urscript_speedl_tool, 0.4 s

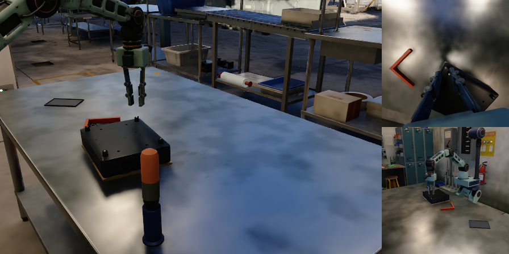R -195 397 1213, 0 100 -1, 96 -1 -29, 28. Base. Camera 532, 0 38 92, 100 1 0

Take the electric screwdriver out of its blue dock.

speedl(in_tool([0.000, 0.000, 0.000, 0.00, 0.00, 0.00]), a=5)
rq_move(204)
set_base([-0.002, 0.095, 0.000])
